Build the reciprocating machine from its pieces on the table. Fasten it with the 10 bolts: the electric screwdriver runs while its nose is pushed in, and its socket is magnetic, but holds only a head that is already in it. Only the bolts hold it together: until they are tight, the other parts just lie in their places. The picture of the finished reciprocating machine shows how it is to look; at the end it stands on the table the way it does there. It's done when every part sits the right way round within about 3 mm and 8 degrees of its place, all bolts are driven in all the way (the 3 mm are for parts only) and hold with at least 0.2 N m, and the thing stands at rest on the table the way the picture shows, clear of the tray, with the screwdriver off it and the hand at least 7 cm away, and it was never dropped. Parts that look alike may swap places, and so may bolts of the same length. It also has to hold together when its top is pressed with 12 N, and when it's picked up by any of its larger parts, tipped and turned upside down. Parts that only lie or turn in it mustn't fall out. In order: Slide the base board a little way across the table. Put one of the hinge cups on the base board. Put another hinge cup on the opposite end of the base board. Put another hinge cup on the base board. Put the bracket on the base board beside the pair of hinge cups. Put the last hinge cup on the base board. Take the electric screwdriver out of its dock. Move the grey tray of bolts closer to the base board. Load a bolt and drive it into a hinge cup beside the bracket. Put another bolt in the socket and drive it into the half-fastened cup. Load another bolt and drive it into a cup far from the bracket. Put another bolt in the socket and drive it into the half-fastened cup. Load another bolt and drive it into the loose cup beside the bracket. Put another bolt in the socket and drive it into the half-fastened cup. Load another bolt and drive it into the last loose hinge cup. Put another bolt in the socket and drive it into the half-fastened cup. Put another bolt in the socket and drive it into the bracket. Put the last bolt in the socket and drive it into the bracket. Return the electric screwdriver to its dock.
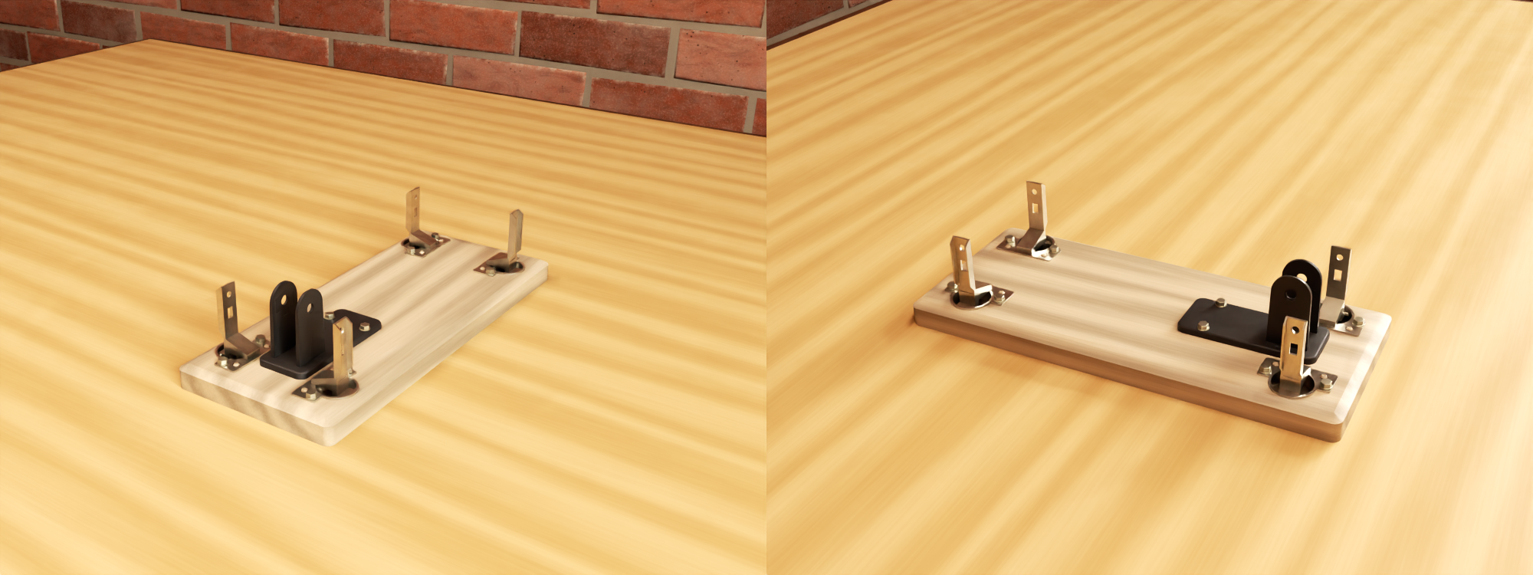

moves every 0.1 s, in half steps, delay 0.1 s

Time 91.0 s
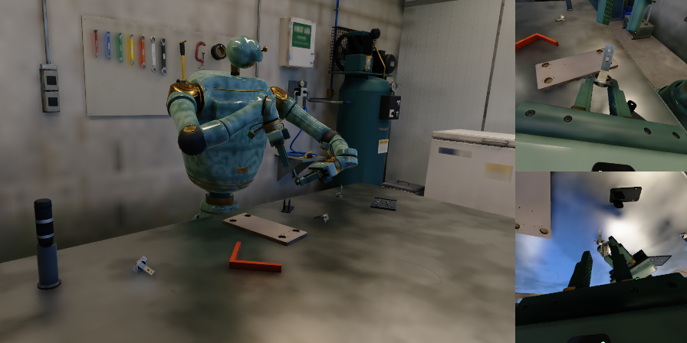C512 R530563582540592498505500600030e453539546 L540579581416537462466518592024e585551675

R509492504489478497500
R504496501495490497500
R501498502
R499498502500500500500
hold
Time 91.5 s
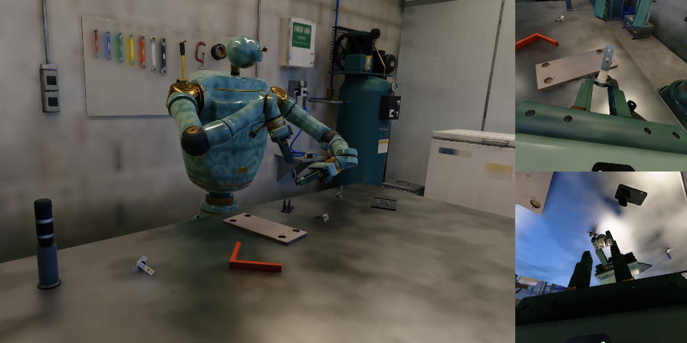C512 R532561583542591498484510598030e455540547 L540579581416537462466519592024e585551675

hold
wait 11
R500500500
R502504499502498501500
R506510498
R510518497502496501500
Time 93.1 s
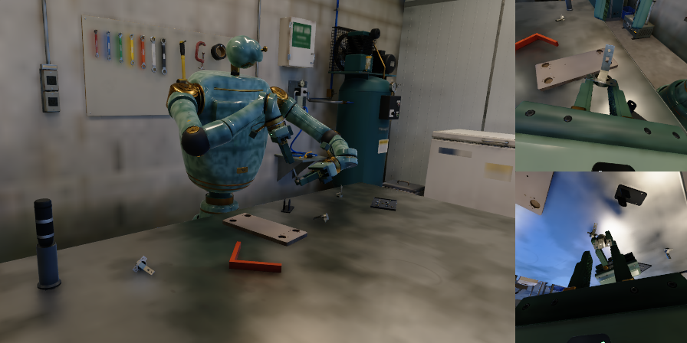C512 R532561583542591498484509598030e455540547 L540579581416537462466519592024e585551675

R512524499502496501500
R513530501e504530515
R513530501
R513524501
R508518500500500500500
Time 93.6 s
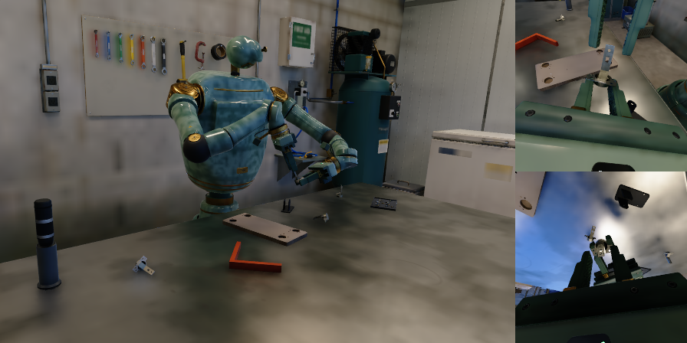C512 R536568582541591501481507598030e455546550 L540579581416537462466519592024e585551675

R504512501
R502506501
hold
hold
R498500501500500500470
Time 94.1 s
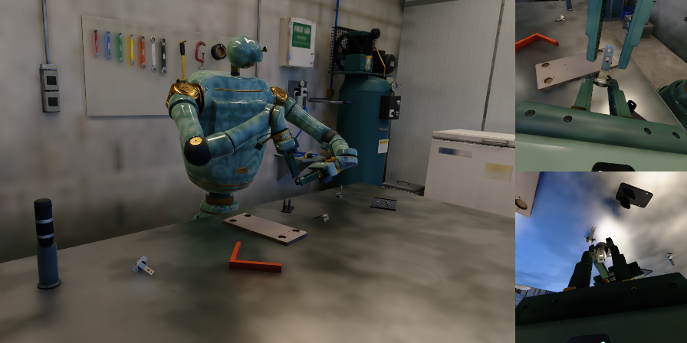C512 R537571582541591501481507598030e456548551 L540579581416537462466519592024e585551675

hold
hold
hold
R500498500
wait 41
L499498502500500500520
hold
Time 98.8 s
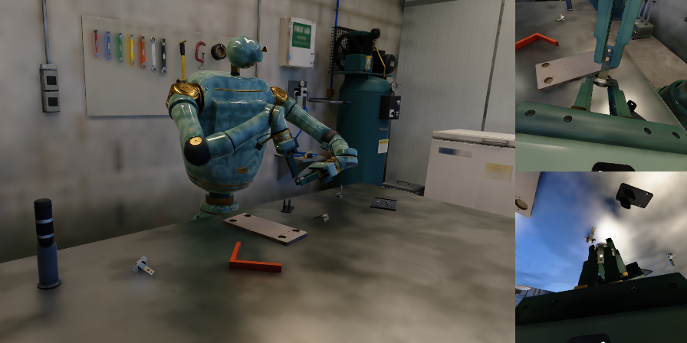C512 R537571582541591501481507598011e456548551 L540579581416537462466518592024e585551675

hold
hold
hold
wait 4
R499500496502506501500 L505498503
R497502490507516502500 L512494507
